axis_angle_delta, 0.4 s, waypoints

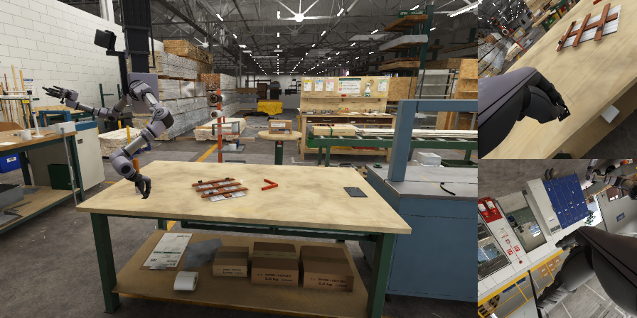R 579 -352 1377, 84 37 40, -28 92 -27, 96, tips 15 -12 123, 26 102 126, 5 106 125, -16 106 122, -40 103 103. L 118 578 845, -6 -3 -100, 74 67 -6, 0, tips 15 -41 124, 21 -53 125, 5 -52 125, -12 -43 56, -28 -40 51. Base. Camera 299 1951 1384, -46 -85 -26, -88 47 0

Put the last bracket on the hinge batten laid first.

right position: -0.1 0.0 -0.1; rotation: 0.70 0.59 -0.39 0.2; thumb: 0.0 0.0 0.0; index: 0.1 0.3 -0.1; middle: 0.0 0.0 0.0; ring: 0.0 0.0 0.0; little: 0.0 -0.1 0.0
left position: 0.0 0.0 0.0; thumb: 0.1 -1.0 -0.4; index: -0.1 0.6 -0.3; middle: 0.0 0.4 -0.2; ring: 0.0 0.1 0.1; little: 0.0 0.0 0.0
base: -3.8 3.8 13.2
